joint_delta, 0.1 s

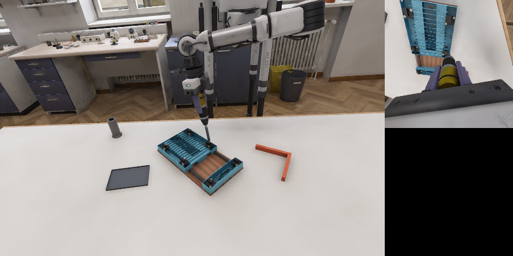R joints -30 106 90 124 83 89 21, 600 -188 186, 12 14 -98, -90 43 -5, 34. Torso joints 634. Base. Camera 1264 -155 573, -81 -9 -58, -5 100 -8

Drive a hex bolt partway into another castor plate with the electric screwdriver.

R500498503501504498499490 B500500500
